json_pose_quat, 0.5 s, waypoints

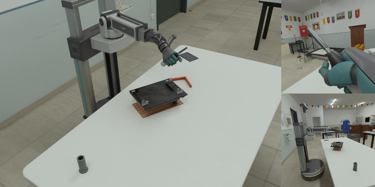R 751 -240 331, 80 1 -60, 25 -91 32, 0, tips 36 65 102, 19 31 73, 5 29 74, -8 26 70, -20 27 69. Base. Camera 1379 -1503 1103, -49 66 -57, 82 56 -4
{"arm": {"position": [0.751, -0.240, 0.331], "rotation": [0.088, 0.875, 0.188, 0.438], "gripper": 0.000, "thumb": [0.036, 0.065, 0.102], "index": [0.019, 0.031, 0.073], "middle": [0.005, 0.029, 0.074], "ring": [-0.008, 0.026, 0.070], "little": [-0.020, 0.027, 0.069]}, "base": [0.000, 0.000, 0.000]}

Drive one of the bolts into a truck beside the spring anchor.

{"arm": {"position": [0.762, -0.149, 0.266], "rotation": [0.018, 0.913, 0.229, 0.337], "thumb": [0.035, 0.071, 0.098], "index": [0.019, 0.031, 0.054], "middle": [0.005, 0.028, 0.071], "ring": [-0.008, 0.028, 0.053], "little": [-0.018, 0.027, 0.051]}}
